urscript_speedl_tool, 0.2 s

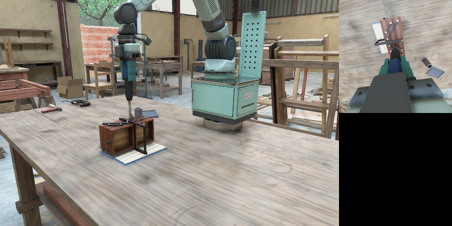R -155 109 941, 0 100 0, -72 0 70, 31. Camera 389, 0 26 97, 100 1 0

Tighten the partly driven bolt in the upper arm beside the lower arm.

speedl(in_tool([-0.001, 0.000, -0.005, 0.00, 0.00, 0.00]), a=5)
rq_move(254)
